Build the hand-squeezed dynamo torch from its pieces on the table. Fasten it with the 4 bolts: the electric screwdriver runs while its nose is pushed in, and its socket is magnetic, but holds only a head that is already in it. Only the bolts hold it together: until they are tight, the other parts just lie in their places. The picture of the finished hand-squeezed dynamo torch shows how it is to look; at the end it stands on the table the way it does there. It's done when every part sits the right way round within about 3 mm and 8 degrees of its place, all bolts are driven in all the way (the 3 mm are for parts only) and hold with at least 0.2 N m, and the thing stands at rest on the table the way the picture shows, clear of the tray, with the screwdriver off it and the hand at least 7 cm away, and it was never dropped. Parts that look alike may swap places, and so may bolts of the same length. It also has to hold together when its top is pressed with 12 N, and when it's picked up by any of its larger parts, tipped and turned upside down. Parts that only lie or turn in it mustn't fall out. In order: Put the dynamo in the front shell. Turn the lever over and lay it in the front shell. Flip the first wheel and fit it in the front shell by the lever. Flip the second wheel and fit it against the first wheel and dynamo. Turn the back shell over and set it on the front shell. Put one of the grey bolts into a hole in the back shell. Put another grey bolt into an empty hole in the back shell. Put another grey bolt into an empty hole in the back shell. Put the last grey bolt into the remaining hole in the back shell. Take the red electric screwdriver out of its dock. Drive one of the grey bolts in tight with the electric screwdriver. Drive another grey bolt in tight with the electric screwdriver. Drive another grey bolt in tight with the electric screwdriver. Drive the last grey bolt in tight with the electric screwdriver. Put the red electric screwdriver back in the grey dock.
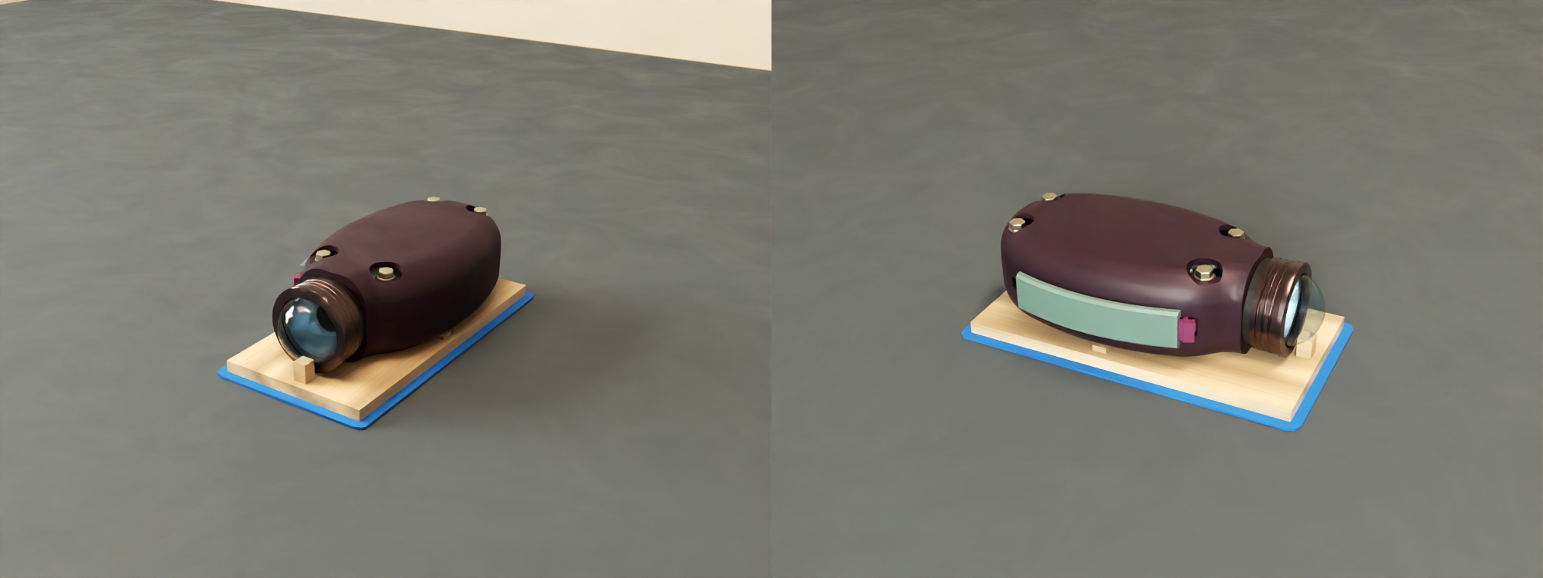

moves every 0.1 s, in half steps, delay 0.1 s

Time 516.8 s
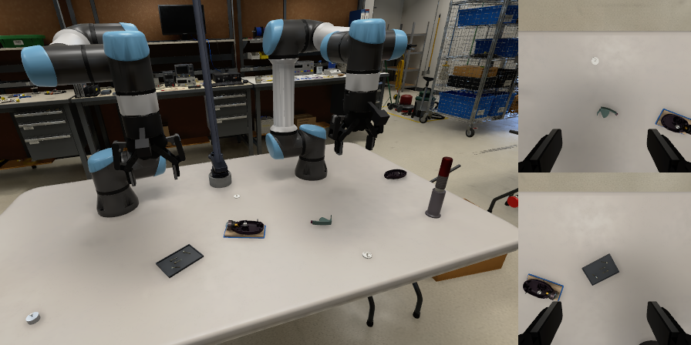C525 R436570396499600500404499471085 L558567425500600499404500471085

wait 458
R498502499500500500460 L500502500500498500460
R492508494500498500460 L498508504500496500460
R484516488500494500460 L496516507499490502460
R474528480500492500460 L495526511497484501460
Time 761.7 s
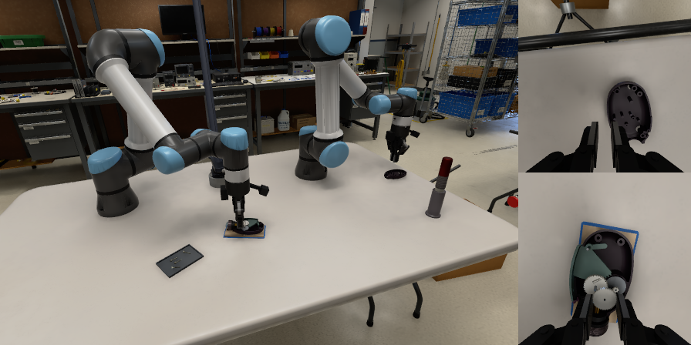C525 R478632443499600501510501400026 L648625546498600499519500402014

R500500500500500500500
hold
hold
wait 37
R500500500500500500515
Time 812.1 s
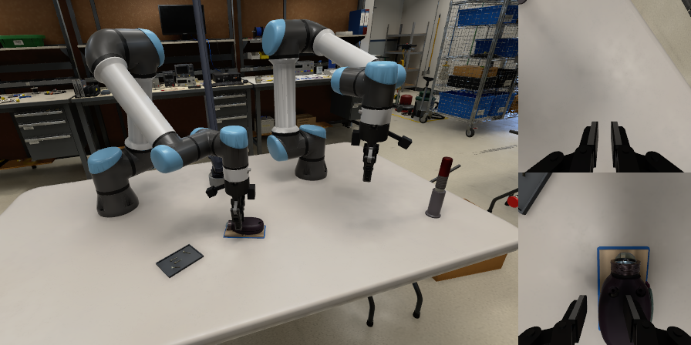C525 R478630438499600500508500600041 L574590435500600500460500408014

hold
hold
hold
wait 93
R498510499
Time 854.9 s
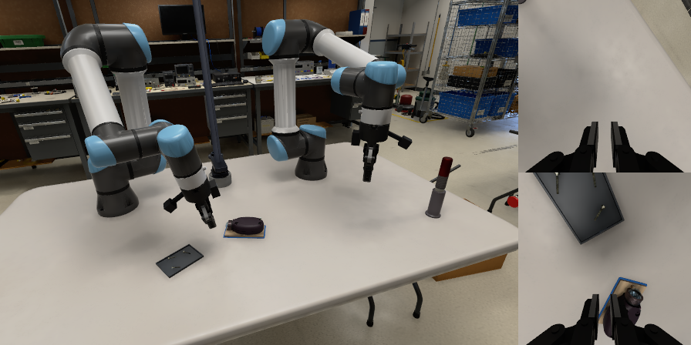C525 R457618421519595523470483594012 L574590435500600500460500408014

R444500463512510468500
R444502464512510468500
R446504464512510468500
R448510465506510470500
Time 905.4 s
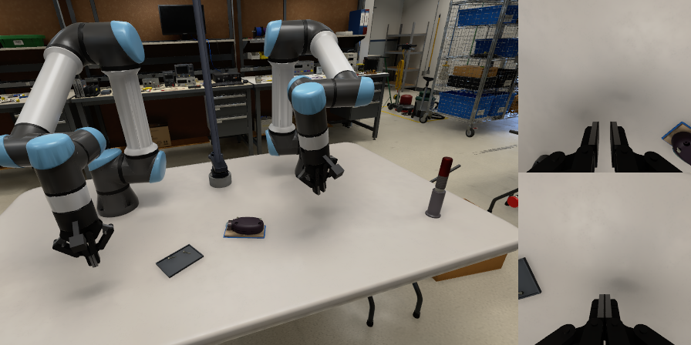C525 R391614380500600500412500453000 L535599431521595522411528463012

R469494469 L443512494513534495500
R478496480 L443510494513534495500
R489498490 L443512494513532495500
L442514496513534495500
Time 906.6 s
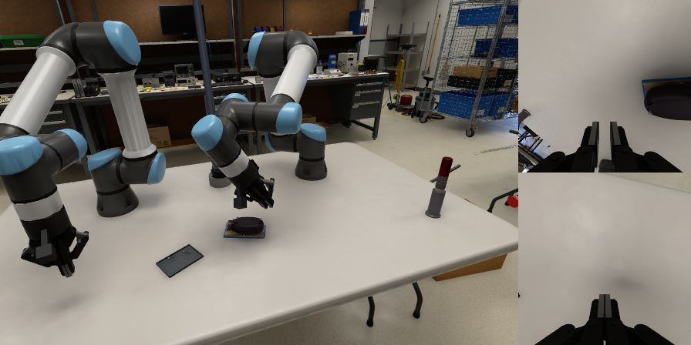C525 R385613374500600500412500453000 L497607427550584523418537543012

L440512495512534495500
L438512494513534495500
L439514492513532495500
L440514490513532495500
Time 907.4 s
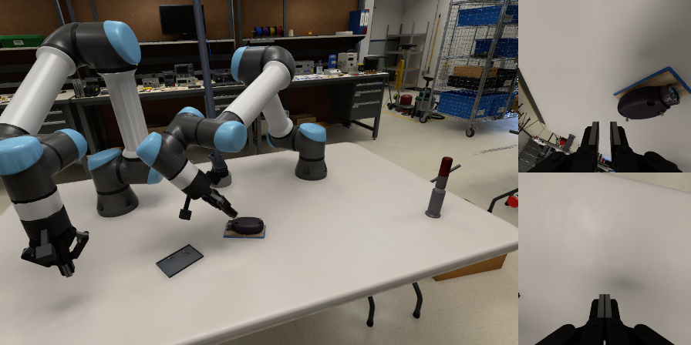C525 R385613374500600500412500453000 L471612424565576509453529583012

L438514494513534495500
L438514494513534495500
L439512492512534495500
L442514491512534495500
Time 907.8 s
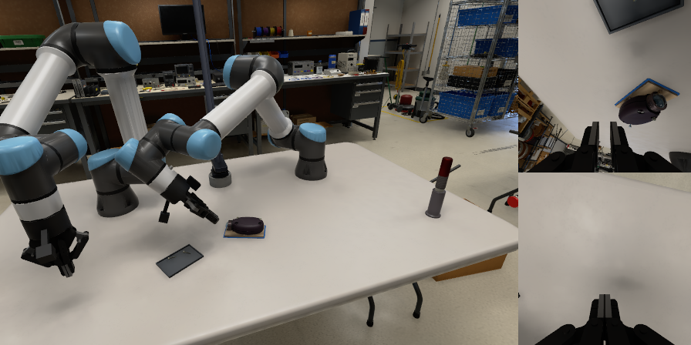C525 R385613374500600500412500453000 L457615423568573499477522595012

L444518492514534494500
L443522494512534493500
L447528494513532491500
L452532494512532490500
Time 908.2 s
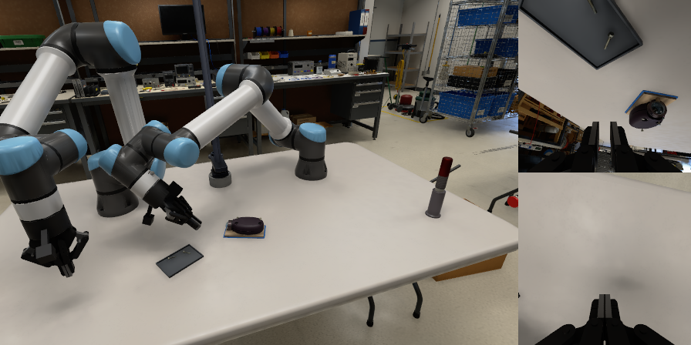C525 R385613374500600500412500453000 L445619421571570489503512599012

L458538495512528490500
L464542496509526491500
L473544496506520492500
L481538497504514496500
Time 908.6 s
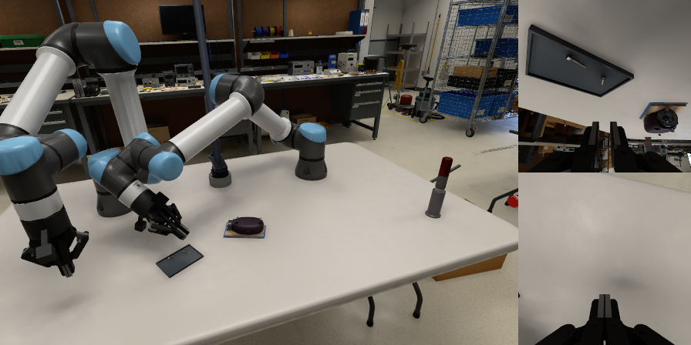C525 R385613374500600500412500453000 L436627420573566480524503597012

L491528496504508497500
L496518498
L497510501
L499504502
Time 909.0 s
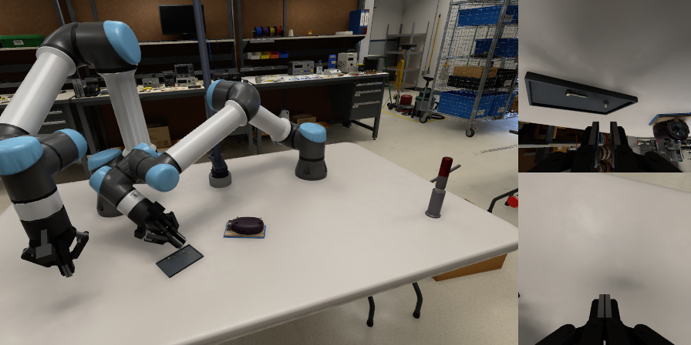C525 R385613374500600500412500453000 L434633419573564478529500596012

hold
hold
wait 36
L501502498
L503504499
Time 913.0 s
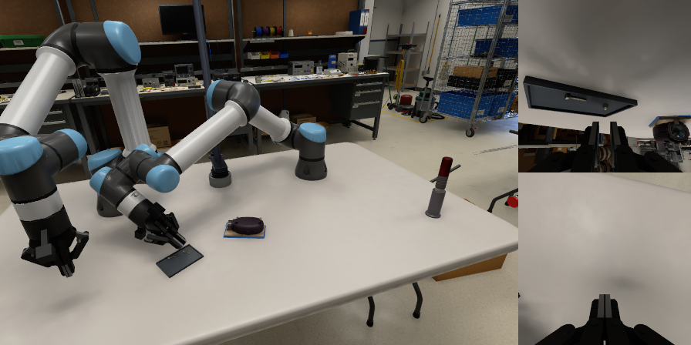C525 R385613374500600500412500453000 L434633420573565478529500596012

L504510500
L505516498
L507518499
L505516498501500498500
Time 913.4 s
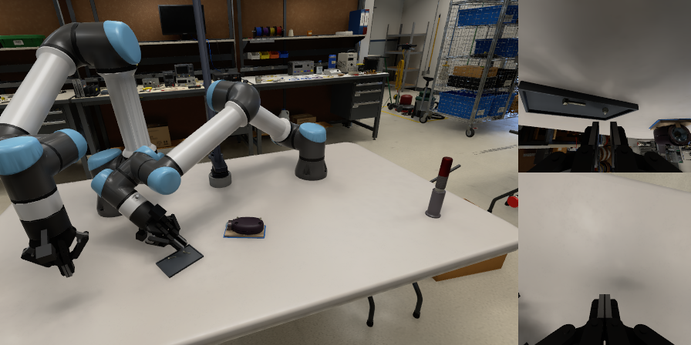C525 R385613374500600500412500453000 L435636419573565478528500596012

L503512499
L503510499
L500504500
L500504500
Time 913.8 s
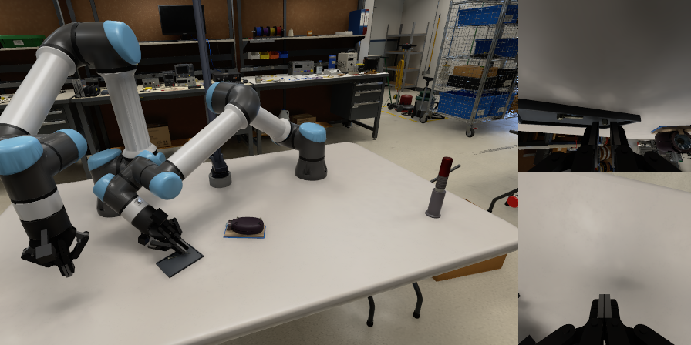C525 R385613374500600500412500453000 L436638419574564478528500596012

L500502500500500500488
hold
hold
L499498502
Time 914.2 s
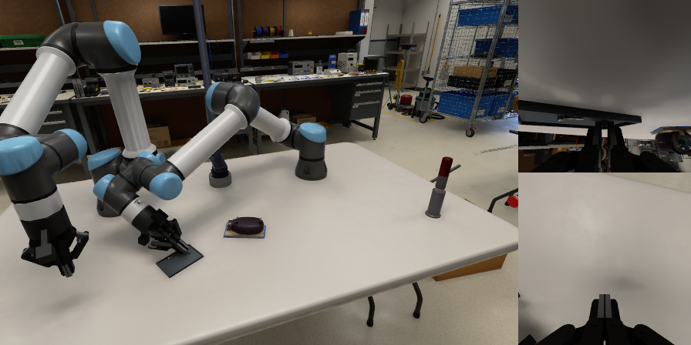C525 R385613374500600500412500453000 L436638419574564478529500596006

hold
L500502500
hold
hold
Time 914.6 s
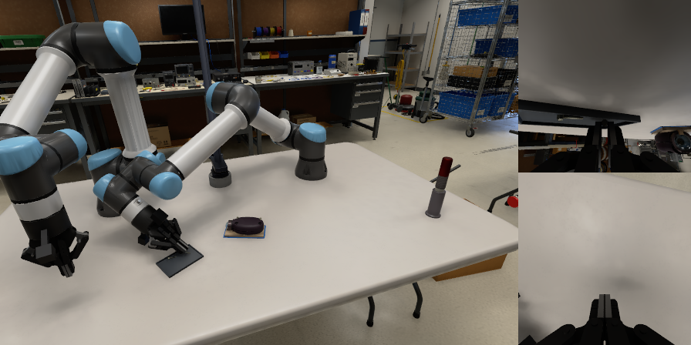C525 R385613374500600500412500453000 L436638419574564478528500596006

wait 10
L502498501
L502494501
L504484500502500501500
L506476501507500504500
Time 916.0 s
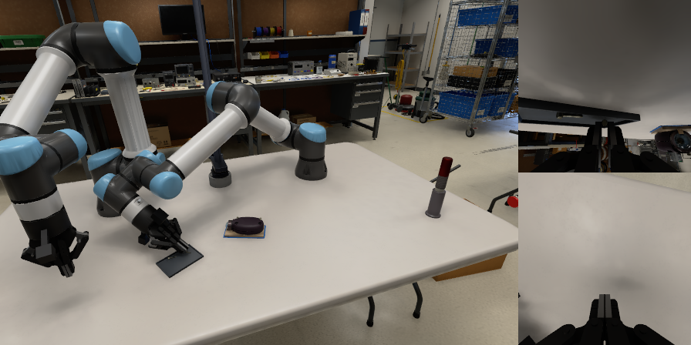C525 R385613374500600500412500453000 L436637419574564478529500596006

L512466504513498509500
L516458508521496512500
L521452511526494515500
L526454511530494515500
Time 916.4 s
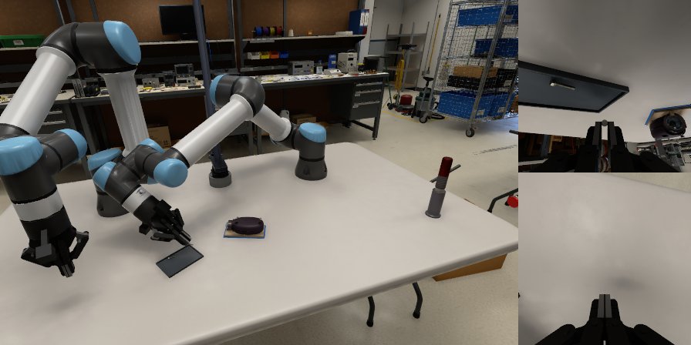C525 R385613374500600500412500453000 L440628421568572489527488595006

L529456510531494518500
L530460511530494520500
L537466512529496523500
L542476514525498526500
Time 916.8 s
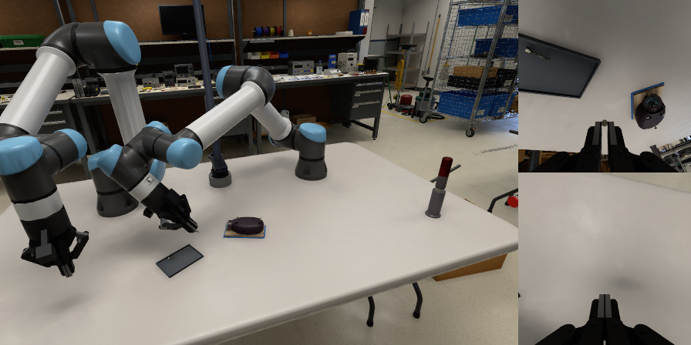C525 R385613374500600500412500453000 L447620423557582508528472592006

L546484516521500530500
L550494516517500533500
L555498514514502536500
L555500516512502535500
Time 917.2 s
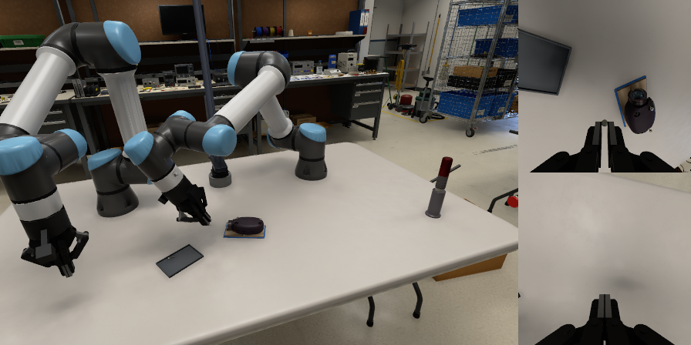C525 R385613374500600500412500453000 L457618427537591519536467587006

L555498516512502535500
L554500513514504536500
L556500514513504538500
L555502516511502537500
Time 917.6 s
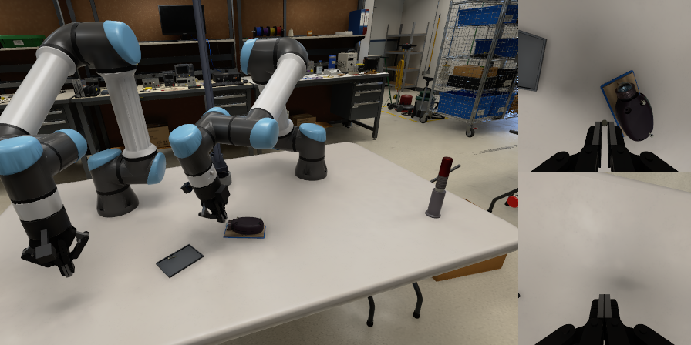C525 R385613374500600500412500453000 L469618430512595527547470583006

L555500516512502535500
L556500517513502533500
L556500517512502535500
L557500515507504535500
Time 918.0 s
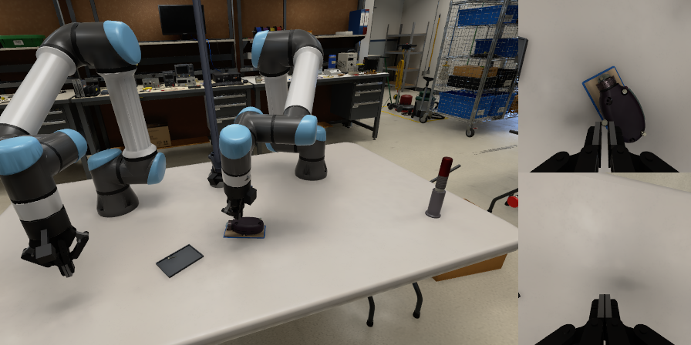C525 R385613374500600500412500453000 L481619434488593535555477580006

L555502514503504535500
L551506514498502535500
L547512512497500532500
L540518509496500527500
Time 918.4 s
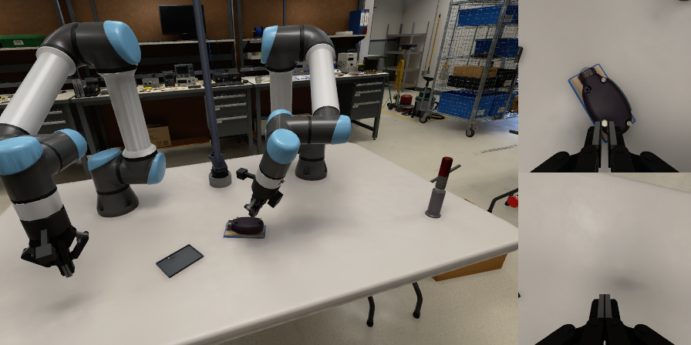C525 R385613374500600500412500453000 L491620436468588535561490579006

L530522506495502520500
L520520505493500514500
L511518505
L504514504499500502500
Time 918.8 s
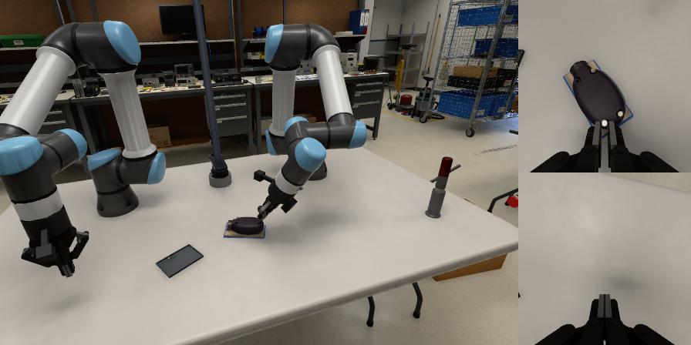C525 R385613374500600500412500453000 L497624438456584532561502579006

L502510501
hold
hold
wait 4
L500500500499500502500
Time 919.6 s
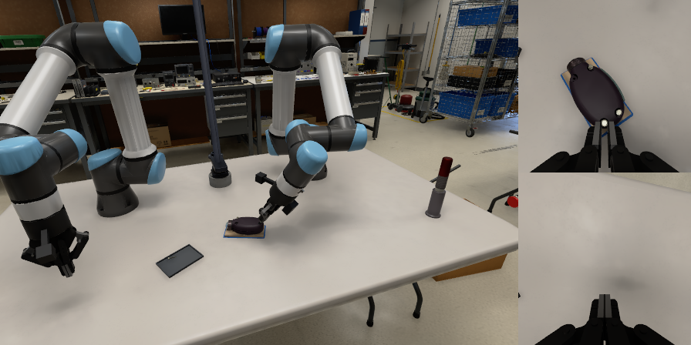C525 R385613374500600500412500453000 L498626438456584532562502579006

hold
hold
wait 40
L498500499500502500500
L498500499500504500500
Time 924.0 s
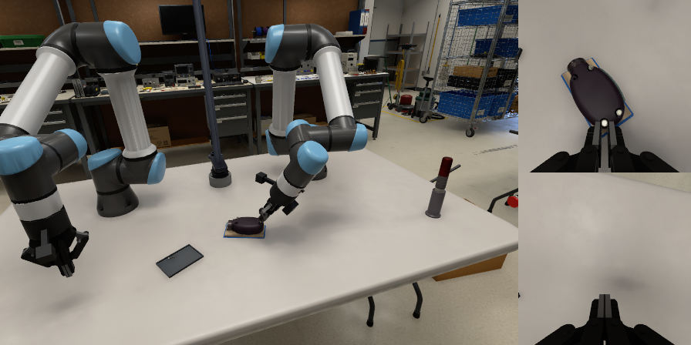C525 R385613374500600500412500453000 L498626438455584532562503579006

L498502499500506500500
L498504499500508500500
L498506499
L500506500
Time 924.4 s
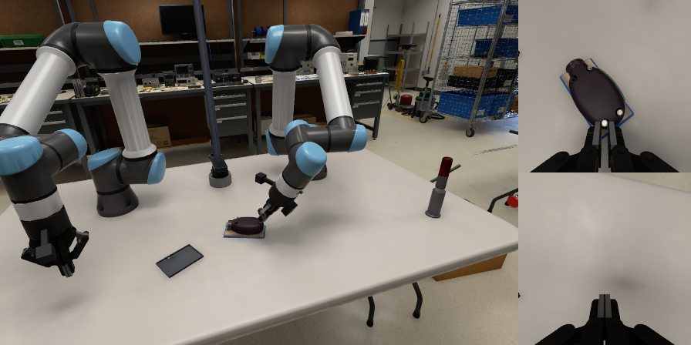C525 R385613374500600500412500453000 L497626438457584534565503576006

L500506500
hold
L500504500
hold
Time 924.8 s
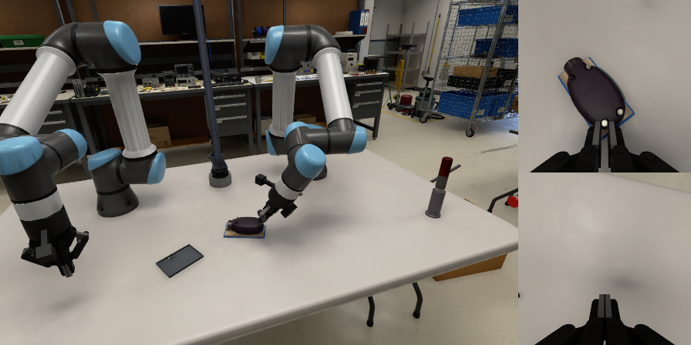C525 R385613374500600500412500453000 L497627438457584534565503576006

L500504500
hold
L500504500
L500506500
